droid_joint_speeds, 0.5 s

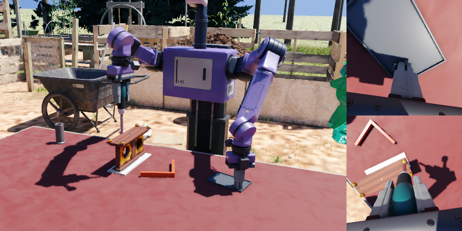R joints 112 2 67 39 83 116 -84, 633 -63 306, 0 0 -100, 98 -18 0, 35. L joints 121 32 9 91 -35 -41 62, 518 366 15, 3 1 -100, -58 81 -1, 2. Torso joints 720. Base. Camera 1642 650 593, -86 -43 -27, -45 89 2

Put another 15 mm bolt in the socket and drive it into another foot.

[0.12, 0.01, 0.09, 0.28, 0.02, 0.00, 0.27, 0.74, 0.09, 0.06, 0.14, -0.05, 0.28, -0.43, 0.05, 0.95, 0.000, 0.000, 0.000, 0.000]
